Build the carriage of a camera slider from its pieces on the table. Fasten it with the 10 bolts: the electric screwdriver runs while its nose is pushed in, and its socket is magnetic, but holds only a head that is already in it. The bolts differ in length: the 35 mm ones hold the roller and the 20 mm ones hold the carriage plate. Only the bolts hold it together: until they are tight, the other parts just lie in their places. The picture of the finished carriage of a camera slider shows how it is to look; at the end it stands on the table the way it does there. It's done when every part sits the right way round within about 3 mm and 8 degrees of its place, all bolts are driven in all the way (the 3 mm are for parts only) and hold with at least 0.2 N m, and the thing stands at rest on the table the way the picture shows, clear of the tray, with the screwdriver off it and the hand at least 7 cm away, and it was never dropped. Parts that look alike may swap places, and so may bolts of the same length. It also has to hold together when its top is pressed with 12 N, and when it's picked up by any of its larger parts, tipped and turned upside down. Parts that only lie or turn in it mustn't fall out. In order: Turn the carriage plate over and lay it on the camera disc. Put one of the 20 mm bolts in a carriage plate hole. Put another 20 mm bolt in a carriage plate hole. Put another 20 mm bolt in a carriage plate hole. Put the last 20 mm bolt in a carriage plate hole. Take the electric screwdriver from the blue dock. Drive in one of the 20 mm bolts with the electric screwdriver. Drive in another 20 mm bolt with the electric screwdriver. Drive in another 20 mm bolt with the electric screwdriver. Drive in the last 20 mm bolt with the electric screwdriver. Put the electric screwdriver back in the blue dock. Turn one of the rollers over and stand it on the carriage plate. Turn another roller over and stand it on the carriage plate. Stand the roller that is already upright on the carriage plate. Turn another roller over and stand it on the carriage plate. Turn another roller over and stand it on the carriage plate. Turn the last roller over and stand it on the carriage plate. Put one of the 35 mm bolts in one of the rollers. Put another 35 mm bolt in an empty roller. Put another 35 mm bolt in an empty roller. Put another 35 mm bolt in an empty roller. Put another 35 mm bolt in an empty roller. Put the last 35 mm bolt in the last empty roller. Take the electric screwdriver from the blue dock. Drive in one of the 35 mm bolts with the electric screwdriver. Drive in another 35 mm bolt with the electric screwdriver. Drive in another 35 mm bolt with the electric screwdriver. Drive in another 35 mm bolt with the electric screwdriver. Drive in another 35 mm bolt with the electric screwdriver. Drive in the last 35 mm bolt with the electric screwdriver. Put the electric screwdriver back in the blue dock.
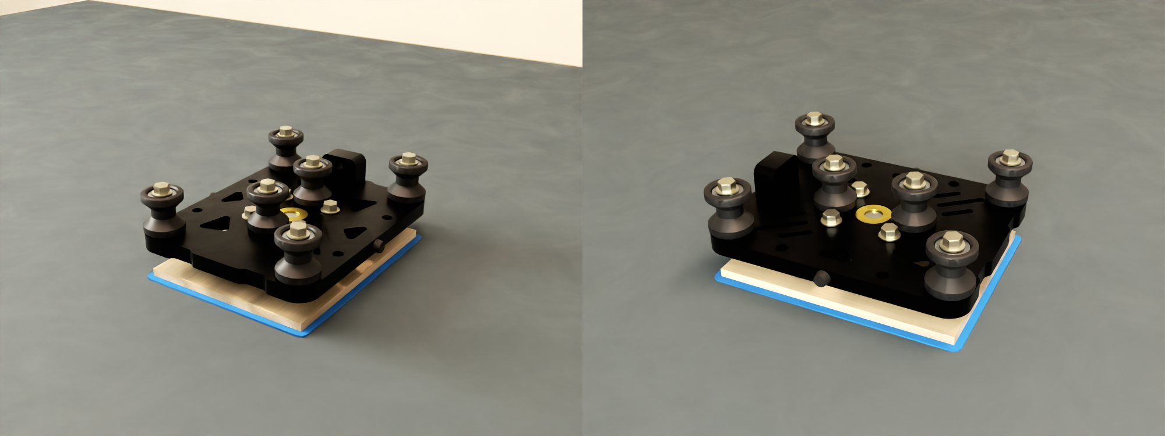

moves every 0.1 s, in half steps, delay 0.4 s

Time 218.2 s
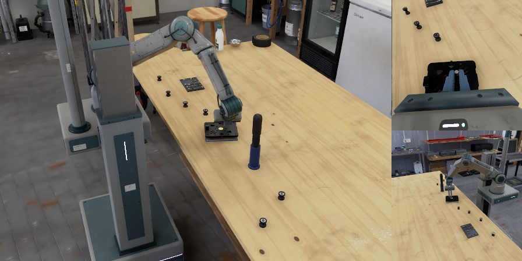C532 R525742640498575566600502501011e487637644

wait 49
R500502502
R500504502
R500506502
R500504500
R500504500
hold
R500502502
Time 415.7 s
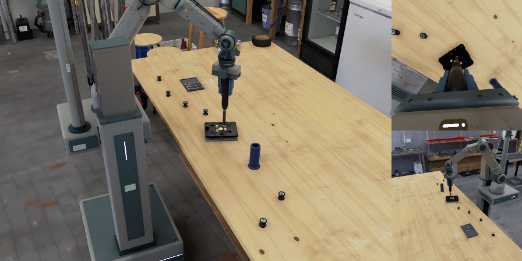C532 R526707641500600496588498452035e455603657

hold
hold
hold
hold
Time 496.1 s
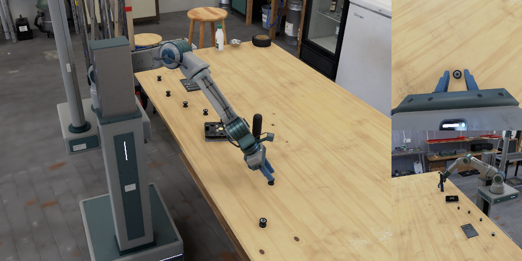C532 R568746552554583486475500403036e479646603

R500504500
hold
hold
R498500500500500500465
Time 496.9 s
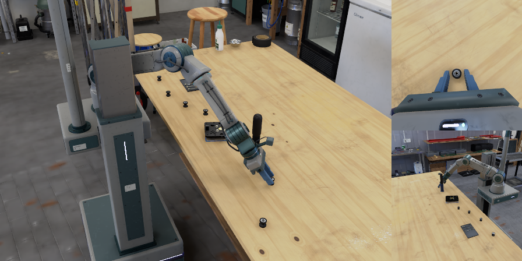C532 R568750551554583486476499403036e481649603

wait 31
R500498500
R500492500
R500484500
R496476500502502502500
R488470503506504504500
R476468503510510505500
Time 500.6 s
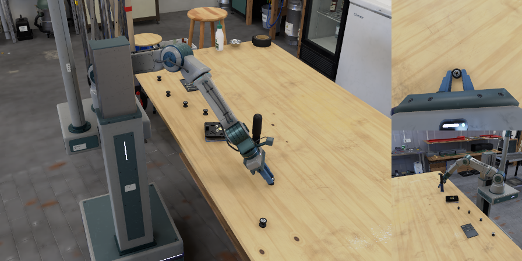C532 R568750551554583486476499403023e480649603

R462472504514514507500
R448478507521518509500
R440484509525520513500
R436488509527522515500
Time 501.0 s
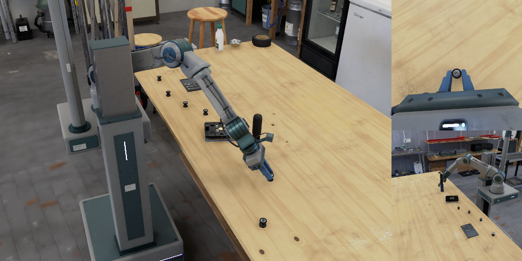C532 R567746552553584487475501403023e480646605

R437492511527524515500
R441494515529524512500
R449496521529524514500
R457496524527524515500
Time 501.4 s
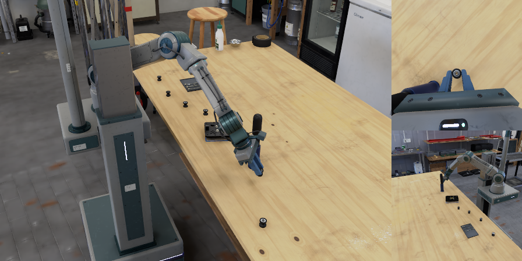C532 R556740553545589494460513409023e478639608

R465498528527524515500
R469500528529524512500
R469500528529524512500
R469500528527524515500
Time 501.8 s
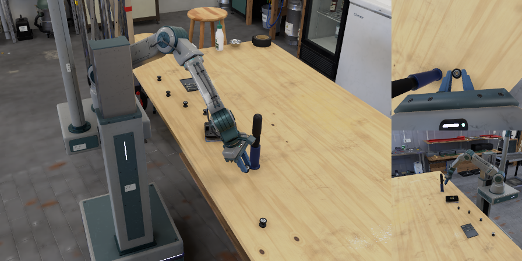C532 R544739556536593505443526422023e476635609

R472498530527522515500
R472500532527522513500
R474500531529524512500
R478500535529524512500
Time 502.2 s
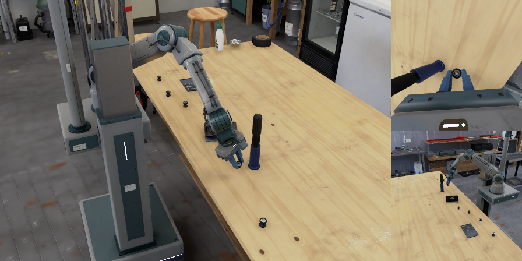C532 R538739561529594518428534439023e476634610

R484502537527524515500
R488504539527524515500
R490504541529524512500
R492504540529524512500
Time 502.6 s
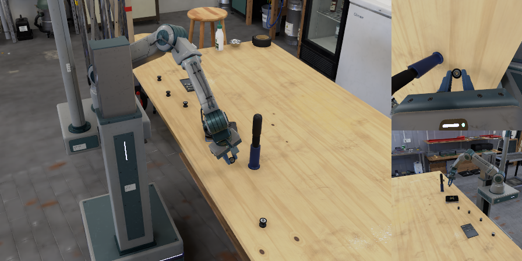C532 R533739567525592530417536457023e476634609

R492504542527524513500
R494504542527522513500
R494502542529522512500
R496504542529524514500
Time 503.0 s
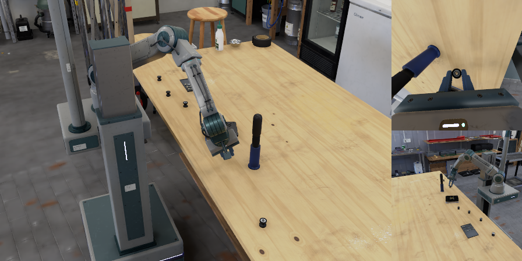C532 R530740575523586545407534483023e476635609

R501506546527524513500
R509508550527524513500
R517510553529524512500
R525512557529524512500
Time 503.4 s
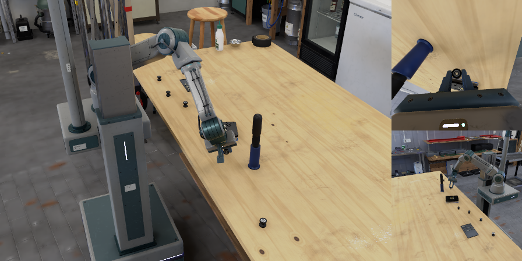C532 R529740583523579556404527502023e476636608

R529512558527524513500
R529512556525522513500
R527514553523520511500
R520520541519516509500
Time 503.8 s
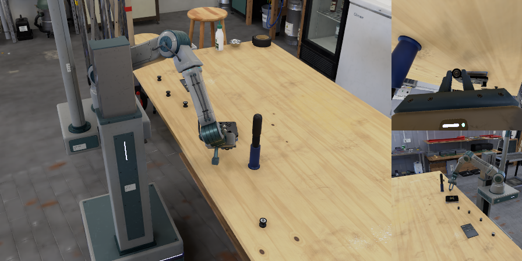C532 R531743594528568568404513526023e478638608

R514522527512510505500
R507524514506506502500
R502522504
R500516500
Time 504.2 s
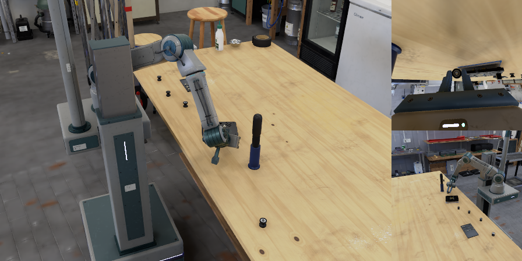C532 R537746605533558574409500541023e480642609

R500510500
hold
R500502500
hold
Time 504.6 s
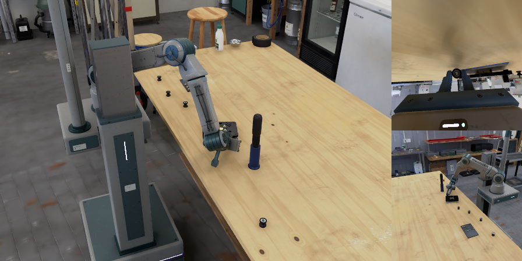C532 R538751607535556575411496545023e482646608

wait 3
R500500500500500502514
R500500500500500502510
R500500500500500500500
hold
hold
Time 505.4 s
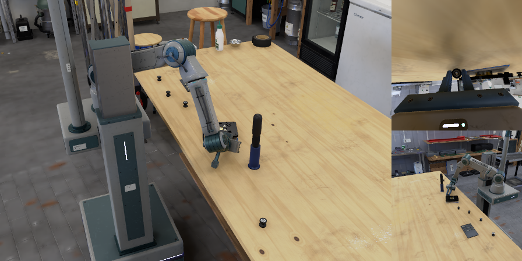C532 R538752607535556575411496545023e482647608

R498498500496500502500
R498498502490500505500
R500498502482500509500
R500502502477500511500
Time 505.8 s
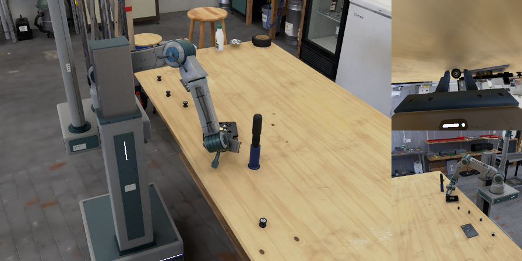C532 R538752607535556575411496545033e482647608

R502502502473500514500
R500500502469500516500
R500500502467500518500
R500500502465500518500
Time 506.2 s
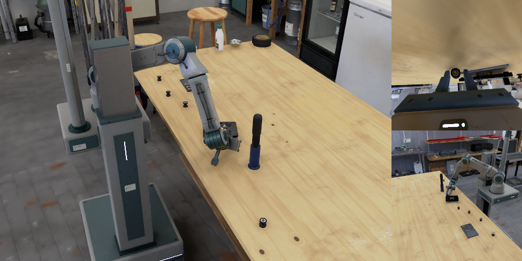C532 R538752608534560573411496545033e483644612

R500500500467500516500
R500500500467500516500
R500500500467500518500
R502500502465500518500
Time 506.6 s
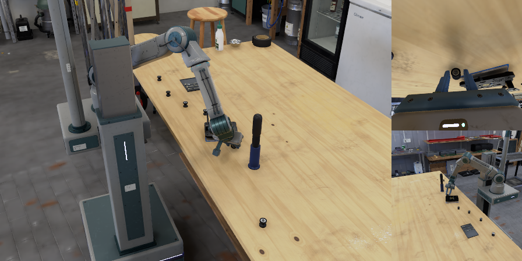C532 R538752608526579556411496546033e484638623

R502500502465500516500
R500500502467500516500
R500500502467500518500
R502502502467500518500
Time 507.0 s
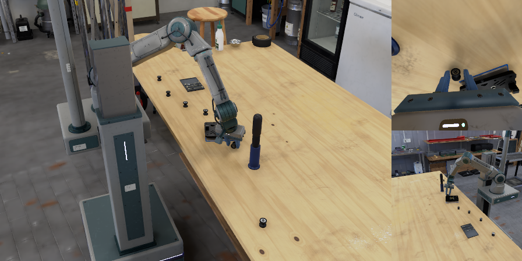C532 R538752607517591538412497547033e485635637

R502502502467500516500
R500500500467500516500
R500500500465500516500
R500502502465500518500
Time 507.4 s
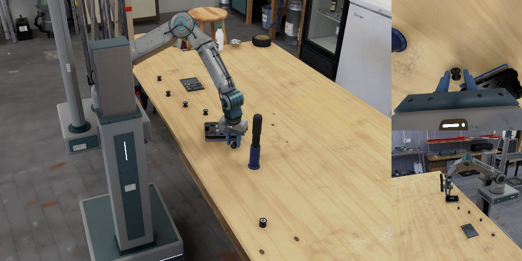C532 R538752607504599513412497548033e486637653

R500500502467500518500
R500500502467500518500
R500500502467500516500
R500502502467500516500
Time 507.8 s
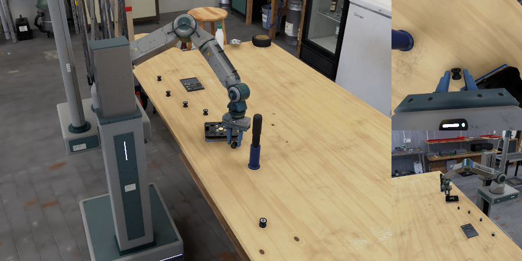C532 R538752607494599492412498548033e488645669

R500500500467500516500
R500500500467500516500
R502500502471500516500
R500500500477500513500
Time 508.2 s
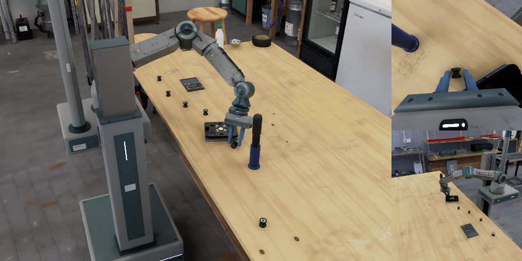C532 R539752608482593468413499549033e488657682

R500500498482498509500
R500500500488500505500
R500500500
hold
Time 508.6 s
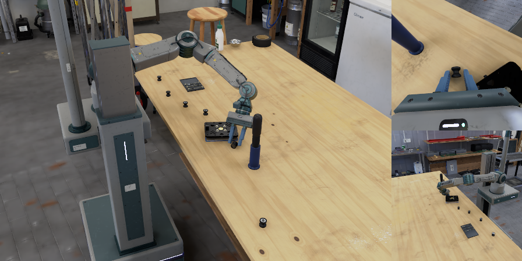C532 R539751608471579446413501549033e487671690

hold
hold
hold
hold
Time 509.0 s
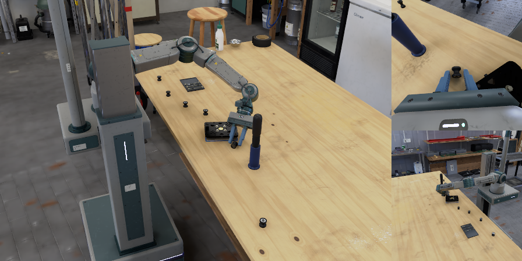C532 R539751608467572439413502549033e487676691

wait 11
R500502500
hold
hold
R500502500500500500467
hold
hold
hold
hold
hold
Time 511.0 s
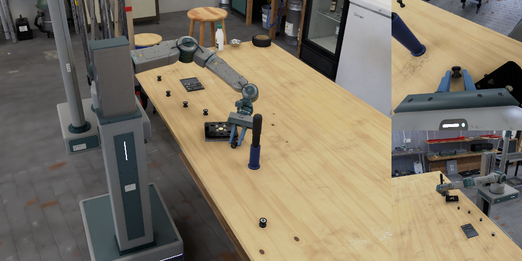C532 R539751608467572439413501549028e487676691

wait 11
R500496498
R500488498
R500476500502500500500
R498470504504500500500
R496468508510498497500
R497470512518496497500
R497476516526494495500
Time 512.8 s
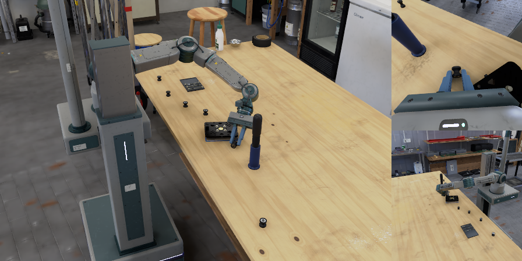C532 R539750607467572439413501549023e487676691

R495482516532492494500
R495484520534490492500
R495486520534492492500
R495488520536492492500
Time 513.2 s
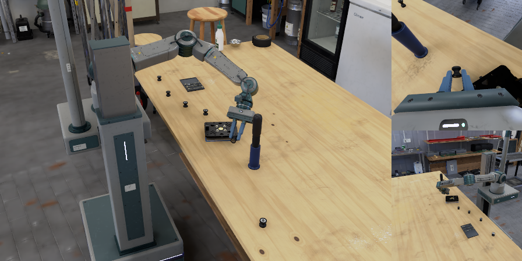C532 R538744609469577444412499547023e486667691

R495490520536490494500
R493490520536490494500
R493490520536492492500
R493490520536492492500
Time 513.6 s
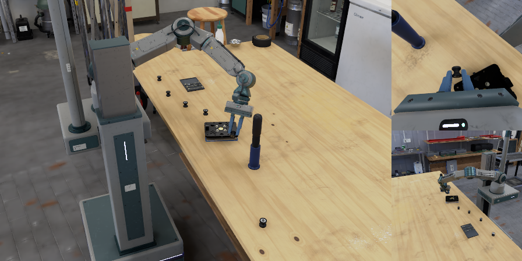C532 R538741613476589462409493541023e484652687

R493490518536492492500
R495490520536490494500e493466448
R493492520536490494500
R493492520536490492500
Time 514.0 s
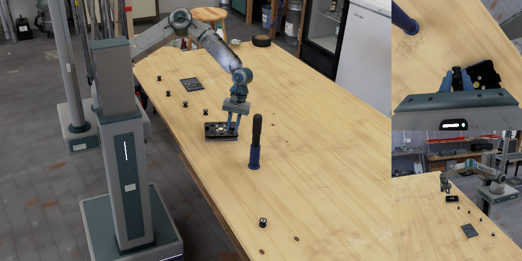C532 R537740618483597484406489532023e482639677

R495492518536492492500
R493492518536492492500
R493494520536492494500
R493492520536490494500
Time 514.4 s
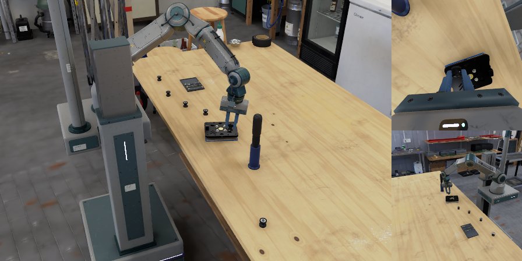C532 R535738623488599508403486522023e481631666

R495492518536490492500
R495494518536492492500
R493496520536492492500
R495498518534490492500
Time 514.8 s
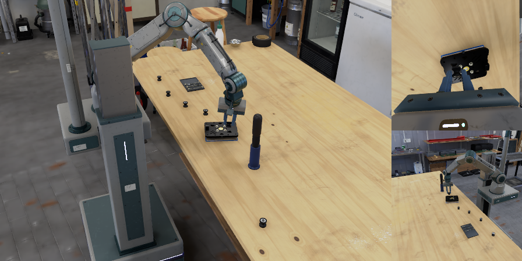C532 R534737627492595529402487514023e480627655

R495500516532492492500
R495508514528494494500
R495518512522494497500
R498524508514496497500
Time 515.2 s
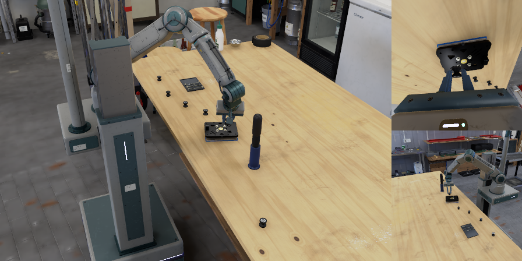C532 R533736631494585552401490504023e481628644

R498526504508498498500
R500522502
R500518500
hold
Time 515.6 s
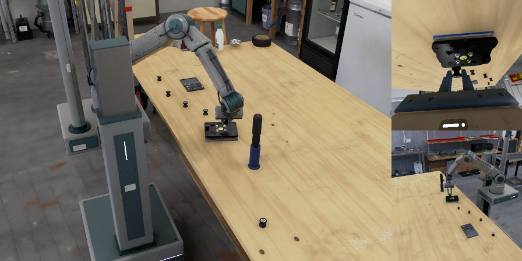C532 R532737635494573569400495497023e483632636

hold
hold
hold
hold
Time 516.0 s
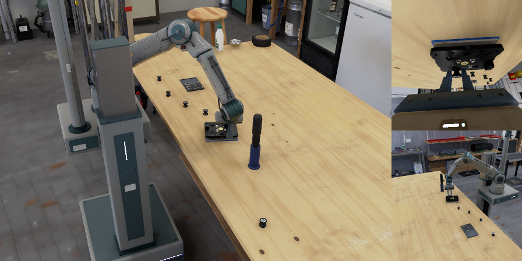C532 R532741636494569572400496495023e485636634

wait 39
R500502500
R500504498
R502506498
R502506498
R502506500
R500504500
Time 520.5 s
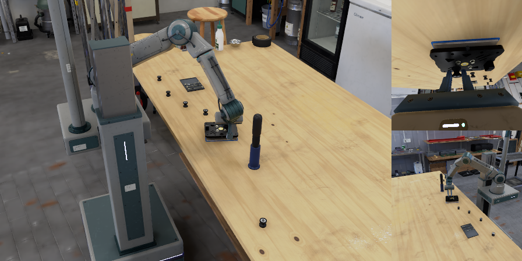C532 R532742636494569572400496495023e485636634

hold
hold
hold
hold
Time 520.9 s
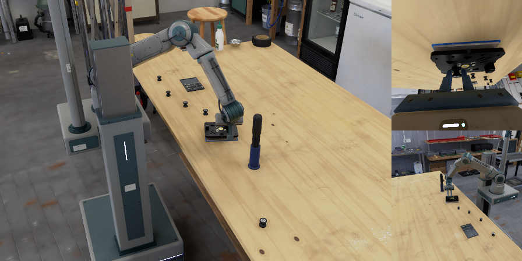C532 R532743636494569572400496495023e486638634

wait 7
R500500500500500500514
R500500500500500500508
hold
hold
hold
hold
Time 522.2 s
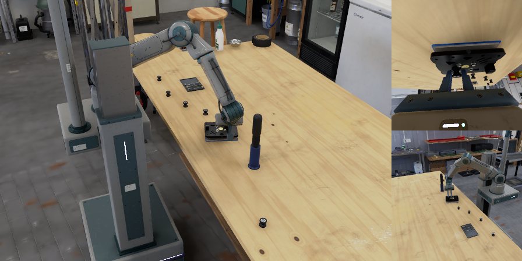C532 R532744636494569572400496495034e486638634

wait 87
R500498500
R500492500
R498484502
R496474504
R493468514502498502500
R486466529504494502500
R475472549506490502505
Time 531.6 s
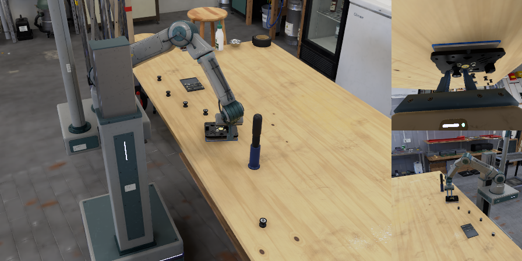C532 R532743636494569572400496495031e486637634

R466480568508488502500
R460490582508486502500
R457500589510486501500
R455510591510484501500
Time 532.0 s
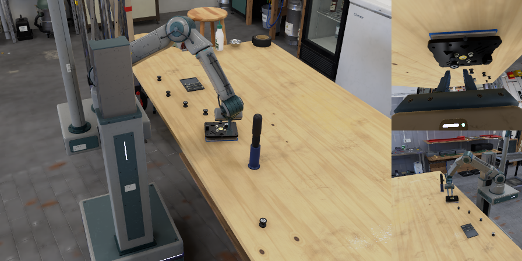C532 R531737639492568573400495493031e483633636

R455516591510484501500
R457522589508484502500
R460528580508486504500
R468534566508490504500
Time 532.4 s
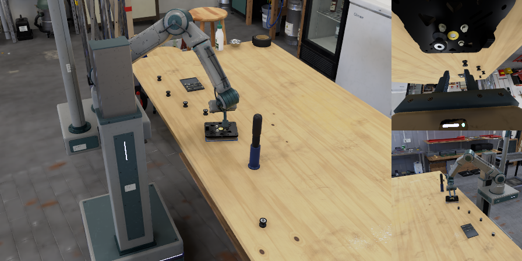C532 R523735655484564576401495484036e481628643

R479532547506492502500
R484528531
R493522514
R498514504
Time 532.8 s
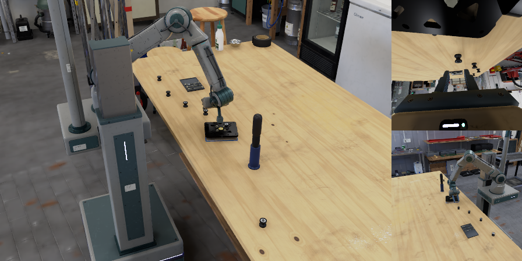C532 R514739674475558577404495472036e482629650

R500506500
hold
hold
hold
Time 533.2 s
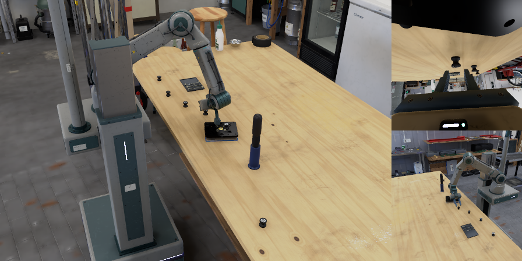C532 R510745681472556578405495469036e484633652

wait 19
R500502500
R500506500
R500512498
R500516498
R500518500502498500500
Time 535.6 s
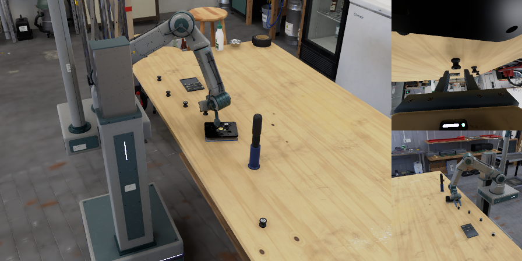C532 R510746681472556578405495469036e484634652

R500518500
R500514500
R500508500
hold
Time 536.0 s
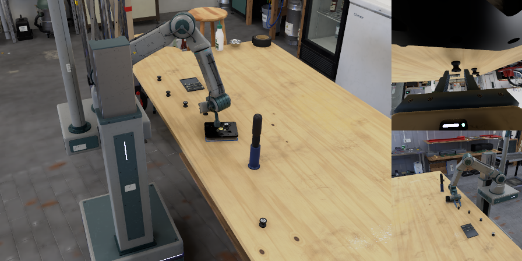C532 R510748681472556578405495469036e485635652

hold
R500500500500500500464
hold
hold
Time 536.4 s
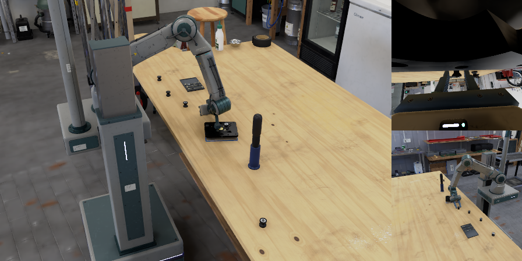C532 R510751681471555578405496468036e487638652

hold
hold
hold
hold
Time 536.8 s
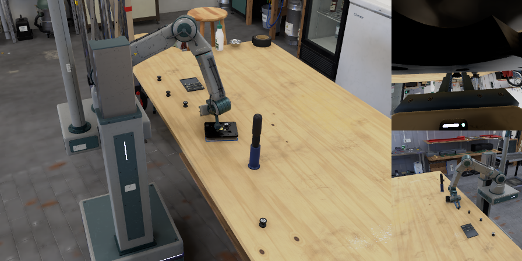C532 R510751681471555578405496468023e487638652

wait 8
R500498500
R500492500
R500484498
R500476498496502500500
R502472500492502498500
R506472500486504499500
R510478497480506499500
R514484497474506497500
